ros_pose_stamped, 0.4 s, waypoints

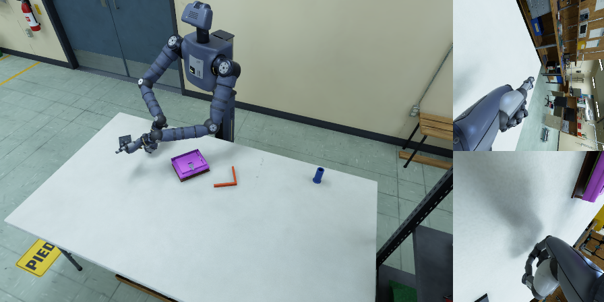R 566 -47 790, 69 -53 -49, 22 80 -55, 0, tips 18 39 106, 20 50 107, 7 45 62, -10 43 56, -22 42 51. L 707 -20 967, 43 -89 17, -73 -23 65, 0, tips 65 -95 80, 22 -32 66, 5 -29 64, -12 -30 65, -28 -40 73. Base. Camera 1104 1195 2042, -51 -49 -71, -69 72 0
right_pose: {position: {x: 0.5658, y: -0.0465, z: 0.7898}, orientation: {x: -0.017, y: 0.863, z: -0.314, w: 0.396}}
right_gripper: {position: 0.0000}
right_thumb: {thumb_x: 0.0177, thumb_y: 0.0391, thumb_z: 0.1057}
right_index: {index_x: 0.0195, index_y: 0.0495, index_z: 0.1067}
right_middle: {middle_x: 0.0067, middle_y: 0.0448, middle_z: 0.0624}
right_ring: {ring_x: -0.0101, ring_y: 0.0433, ring_z: 0.0558}
right_little: {little_x: -0.0216, little_y: 0.0415, little_z: 0.0510}
left_pose: {position: {x: 0.7075, y: -0.0204, z: 0.9671}, orientation: {x: 0.630, y: -0.130, z: 0.465, w: 0.608}}
left_gripper: {position: 0.0000}
left_thumb: {thumb_x: 0.0649, thumb_y: -0.0955, thumb_z: 0.0796}
left_index: {index_x: 0.0219, index_y: -0.0316, index_z: 0.0665}
left_middle: {middle_x: 0.0049, middle_y: -0.0292, middle_z: 0.0639}
left_ring: {ring_x: -0.0117, ring_y: -0.0302, ring_z: 0.0655}
left_little: {little_x: -0.0279, little_y: -0.0403, little_z: 0.0729}
base: {forward: 0.0000, left: 0.0000, turn_left: 0.000}

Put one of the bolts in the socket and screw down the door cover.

right_pose: {position: {x: 0.5551, y: -0.0438, z: 0.7926}, orientation: {x: -0.012, y: 0.869, z: -0.300, w: 0.394}}
right_thumb: {thumb_x: 0.0182, thumb_y: 0.0430, thumb_z: 0.1037}
right_index: {index_x: 0.0200, index_y: 0.0463, index_z: 0.1050}
right_middle: {middle_x: 0.0067, middle_y: 0.0448, middle_z: 0.0623}
right_ring: {ring_x: -0.0102, ring_y: 0.0436, ring_z: 0.0555}
right_little: {little_x: -0.0212, little_y: 0.0415, little_z: 0.0510}
left_pose: {position: {x: 0.6498, y: 0.0757, z: 1.0646}, orientation: {x: 0.618, y: -0.164, z: 0.515, w: 0.571}}
left_thumb: {thumb_x: 0.0634, thumb_y: -0.0964, thumb_z: 0.0797}
left_index: {index_x: 0.0218, index_y: -0.0350, index_z: 0.0621}
left_middle: {middle_x: 0.0056, middle_y: -0.0329, middle_z: 0.0580}
left_ring: {ring_x: -0.0117, ring_y: -0.0314, ring_z: 0.0616}
left_little: {little_x: -0.0278, little_y: -0.0403, little_z: 0.0709}
